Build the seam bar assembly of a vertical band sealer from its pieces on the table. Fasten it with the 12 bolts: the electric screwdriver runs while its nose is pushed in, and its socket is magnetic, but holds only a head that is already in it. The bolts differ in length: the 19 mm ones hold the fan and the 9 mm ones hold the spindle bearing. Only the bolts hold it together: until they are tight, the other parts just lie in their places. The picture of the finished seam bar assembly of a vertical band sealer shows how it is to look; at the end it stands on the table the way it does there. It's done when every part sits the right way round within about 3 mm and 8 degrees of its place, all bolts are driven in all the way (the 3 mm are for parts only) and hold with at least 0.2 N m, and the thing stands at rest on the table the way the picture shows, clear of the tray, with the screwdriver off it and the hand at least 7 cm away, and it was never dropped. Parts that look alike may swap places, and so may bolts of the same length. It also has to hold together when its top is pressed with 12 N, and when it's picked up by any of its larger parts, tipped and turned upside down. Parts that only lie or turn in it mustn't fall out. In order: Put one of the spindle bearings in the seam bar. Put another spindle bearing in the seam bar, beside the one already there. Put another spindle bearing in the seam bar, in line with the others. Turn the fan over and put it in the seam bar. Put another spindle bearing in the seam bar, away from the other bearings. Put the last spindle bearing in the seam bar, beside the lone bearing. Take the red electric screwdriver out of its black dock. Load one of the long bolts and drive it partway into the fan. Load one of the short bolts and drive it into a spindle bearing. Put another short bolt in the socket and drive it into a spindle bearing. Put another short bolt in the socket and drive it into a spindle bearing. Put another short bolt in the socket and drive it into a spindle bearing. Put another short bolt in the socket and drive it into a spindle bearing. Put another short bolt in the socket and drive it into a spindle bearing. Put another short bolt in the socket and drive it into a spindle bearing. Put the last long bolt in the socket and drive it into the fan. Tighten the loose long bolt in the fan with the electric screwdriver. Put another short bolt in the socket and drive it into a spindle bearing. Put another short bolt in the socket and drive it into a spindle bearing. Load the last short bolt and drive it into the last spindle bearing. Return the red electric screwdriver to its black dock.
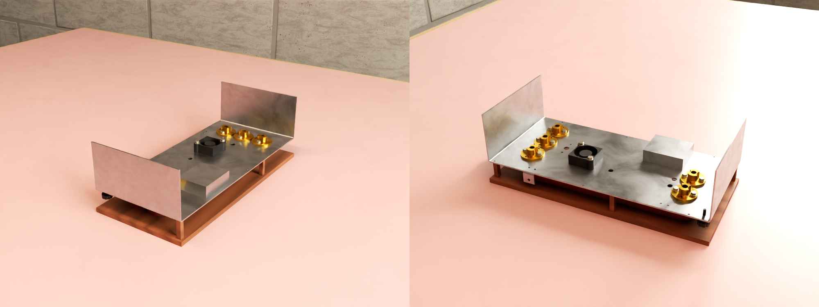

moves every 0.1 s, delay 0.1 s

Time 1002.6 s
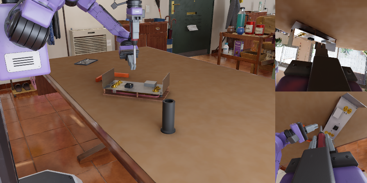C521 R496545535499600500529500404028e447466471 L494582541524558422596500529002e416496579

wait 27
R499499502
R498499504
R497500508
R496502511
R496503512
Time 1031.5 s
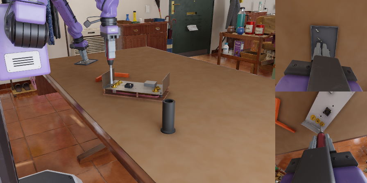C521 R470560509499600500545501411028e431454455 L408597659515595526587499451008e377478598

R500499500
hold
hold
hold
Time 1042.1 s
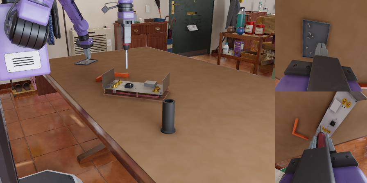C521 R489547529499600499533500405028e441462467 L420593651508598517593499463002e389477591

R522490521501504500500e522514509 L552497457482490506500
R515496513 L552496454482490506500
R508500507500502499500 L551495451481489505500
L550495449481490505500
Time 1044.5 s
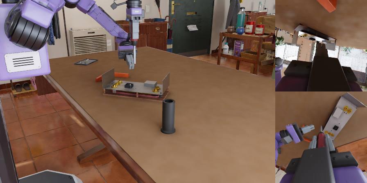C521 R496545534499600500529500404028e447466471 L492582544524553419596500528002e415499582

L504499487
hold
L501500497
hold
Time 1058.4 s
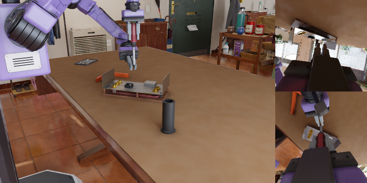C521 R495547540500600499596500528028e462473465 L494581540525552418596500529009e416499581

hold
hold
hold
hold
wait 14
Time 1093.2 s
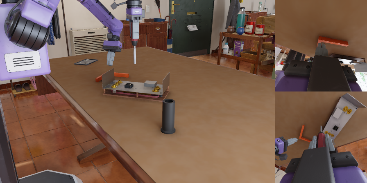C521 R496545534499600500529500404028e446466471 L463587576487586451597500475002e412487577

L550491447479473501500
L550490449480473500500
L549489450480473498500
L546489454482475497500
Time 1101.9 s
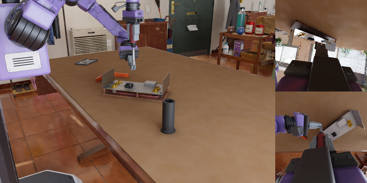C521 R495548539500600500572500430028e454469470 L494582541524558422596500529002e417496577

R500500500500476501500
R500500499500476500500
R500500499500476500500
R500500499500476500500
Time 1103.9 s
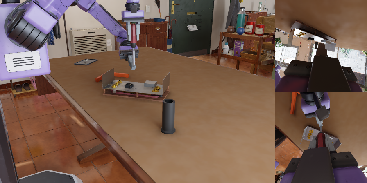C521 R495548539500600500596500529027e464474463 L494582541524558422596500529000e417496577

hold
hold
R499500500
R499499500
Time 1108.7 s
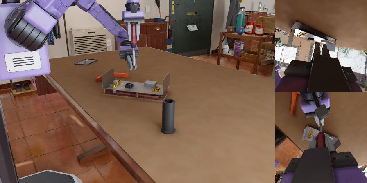C521 R495548539500600499596500528028e464474463 L494582542524558422596500529010e417496578

R499495499500501500500 L494500518501500500500
R498494498500503500500 L491501526502500500500
R495494495500508500500 L488502536505500501500
R491495491500514500500 L484504546507499502500
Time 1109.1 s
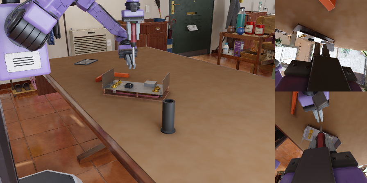C521 R494547539500600500597501525028e463473463 L491582549524559423596500529010e415496581

R487499487500522500500 L482505554510498503500
R484502482500530500500 L479506560512498504500
R481506480500535500500 L476507562513498505500e491490505
R480508477499538500500 L474507563514497505500
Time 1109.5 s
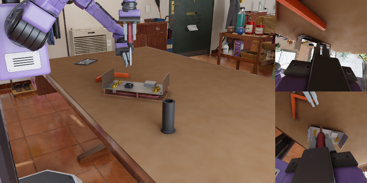C521 R490547534500600500600500496028e458468460 L485584568523569431595500531010e411493584

R479509476499540500500e477482490 L470508563514497505500
R479510475499540500500 L467507562514497505503
R479510476500540500500 L465507562514498505500
R479510477500540500500 L464506561514498505496
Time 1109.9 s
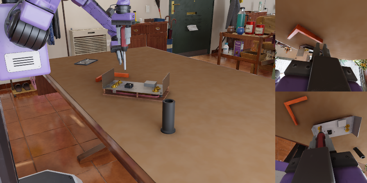C521 R483551526500600500588500453028e450462457 L475587588521580444594500535013e407490586

R479511478500539500500 L462507560514498505500
R479511478500538500500 L460508559514497506500
R481512480500533500500 L457507556514497506500e492491501
R485512484500527500500 L454506554514497506500
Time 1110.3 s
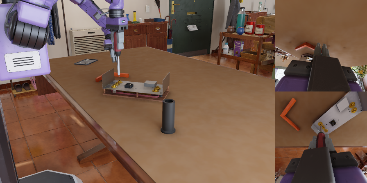C521 R476555519500600500560500420028e441457456 L462589607518589457593500537008e404487588

R490512489500519501500 L452504552514498506500
R494512493500511501500 L450504551514498506500
R496510497 L448504550514498506500
R498508499499502500500 L447505549514498506500
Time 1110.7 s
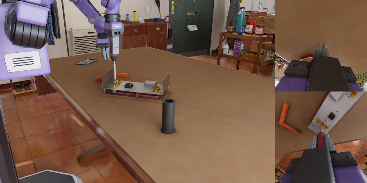C521 R473559516499600500546501411028e438456457 L446591624513595472592500540008e401484589

L446504547514497506500
L444504544514497506500
L442503541514497507500
L440504537514498507500e495494499
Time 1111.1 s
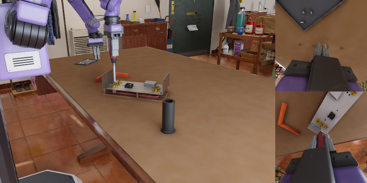C521 R473560516499600499545500411028e438457458 L428592639507599487590499543008e397482590

L444505533512498506500
L451506530511498505500
L463508524508498504500
L474511516506499504500
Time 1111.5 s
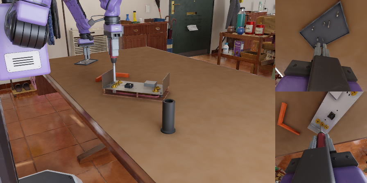C521 R473560516499600499545500411028e438457458 L412594649501600499590499545008e395481591

L485510509
L492508504
L497505502
L499503501501500500500
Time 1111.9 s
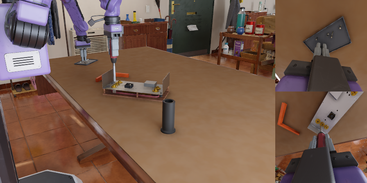C521 R473560516499600499545500411028e438457458 L408597652499600502589500545008e395483593

L500501500
hold
hold
hold
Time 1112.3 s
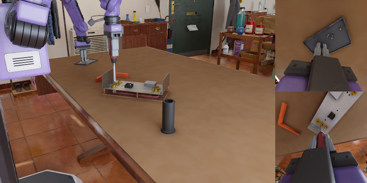C521 R473560516499600499545500411028e438457458 L408598652499600503589499545008e396483593

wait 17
R500500499
R500501499
hold
R500501500
R500502500
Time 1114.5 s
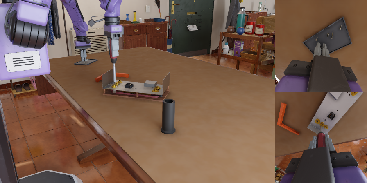C521 R473561516499600499545500411028e438457458 L408598652499600503589499545008e396483593

R500502500
R500502500
R500502500
R500502500
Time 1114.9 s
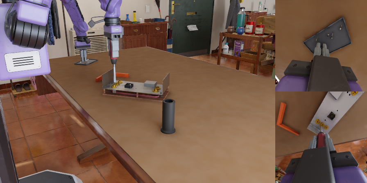C521 R473562516499600499545500411028e439457458 L408598652499600503589499545008e396483593

R500502500
R500502500
R500502500501500500500
R500502499
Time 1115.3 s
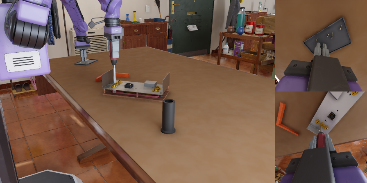C521 R473563516499600499545500411028e439457459 L408598652499600503589499545008e396483593

hold
R501501500
hold
R501501502
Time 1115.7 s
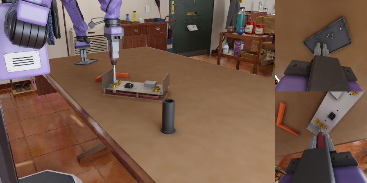C521 R473563516499600500545500411028e439457458 L408598652499600503589499545008e396483593

R500500502
R499500502
R498500501
R498500500
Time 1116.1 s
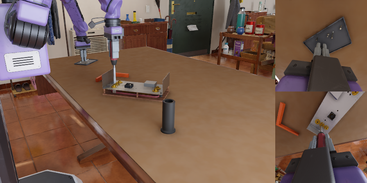C521 R473563516499600499545500411028e439457459 L408598652499600503589499545008e396483593

R498500499
R499500498
R501501498
R502500499
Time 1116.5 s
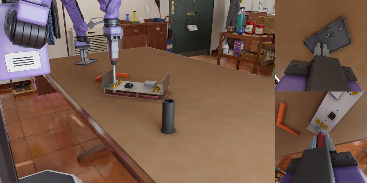C521 R473563516500600500545500411028e438457458 L408598652499600503589499545008e396483593

R502500500
R502500501
R502501502 L500500500
R501500502
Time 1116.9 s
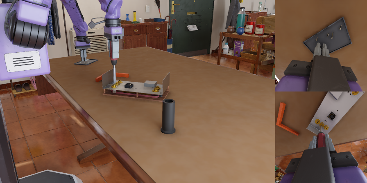C521 R473563516498600500545500411028e439457458 L408598652499600503589499545008e396483593

R499500501
hold
R499500500
hold
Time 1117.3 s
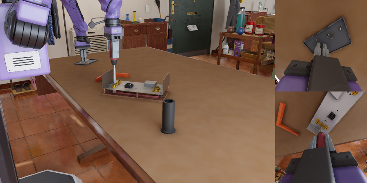C521 R473563516499600499545500411028e439457459 L408598652499600503589499545008e396483593

hold
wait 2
Re489500507
hold
hold
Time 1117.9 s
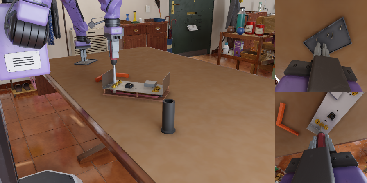C521 R473563516499600500545500411028e437457460 L408598652499600503589499545008e396483593

hold
hold
R500502500
R500505500
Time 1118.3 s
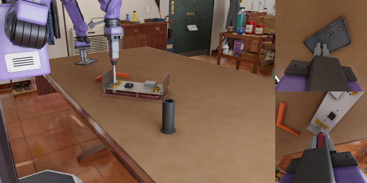C521 R473563516499600499545500411028e436457460 L408598652499600503589499545008e396483592

R500507500
R500508500
hold
hold
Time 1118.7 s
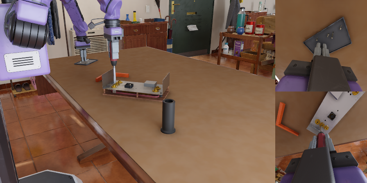C521 R473564516499600500545500411028e436457461 L408598652499600503589499545008e396483593

hold
R500506501
hold
hold
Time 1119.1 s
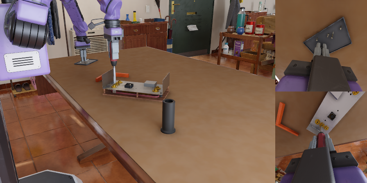C521 R473564516499600500545500411028e436458461 L408598652499600503589499545008e396483593

hold
hold
hold
hold
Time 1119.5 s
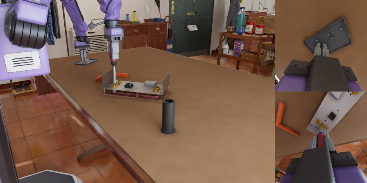C521 R473564516499600499545500411028e436458461 L408598652499600503589499545008e396483593

R500506500
hold
hold
hold
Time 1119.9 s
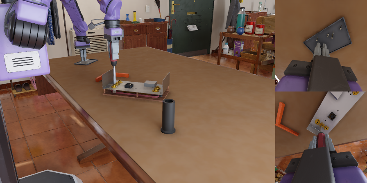C521 R473564516499600500545500411028e436458461 L408598652499600503589499545008e396483593

hold
R500506500
hold
hold
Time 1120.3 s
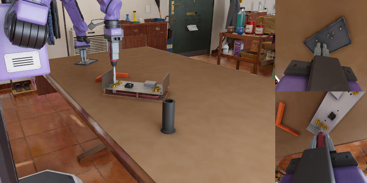C521 R473564516499600500545500411028e436458461 L408598652499600503589499545008e396483593

hold
hold
R500506500
hold
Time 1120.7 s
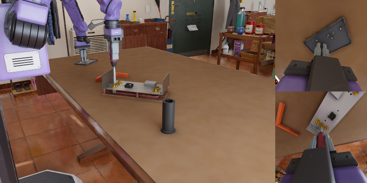C521 R473564516499600500545500411028e436458461 L408598652499600503589499545008e396483592

hold
hold
R500506501
hold
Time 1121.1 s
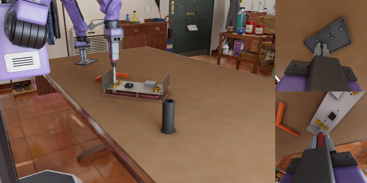C521 R473564516499600500545500411028e436458461 L408598652499600503589499545008e396483592

hold
R500506500
hold
hold
